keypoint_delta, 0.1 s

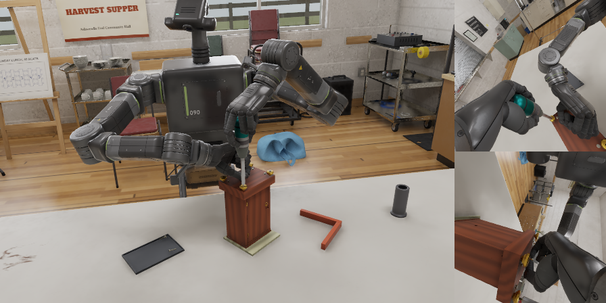R 41 452 871, 83 50 -26, 29 1 96, 0, tips 17 37 106, 18 57 108, 6 44 74, -10 40 66, -21 39 59. L 20 322 813, -4 100 -4, 79 5 61, 26, tips 16 -28 124, 23 -69 125, 7 -70 125, -11 -42 56, -22 -42 51. Base. Camera 654, -2 40 92, 100 5 0

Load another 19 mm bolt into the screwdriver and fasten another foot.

R500500500500500499500500499t500500500i500499500m500500499r500500500l500501499 L500503499488499491512501510t502471489i498515496m500515494r500500500l501500501 B500500500
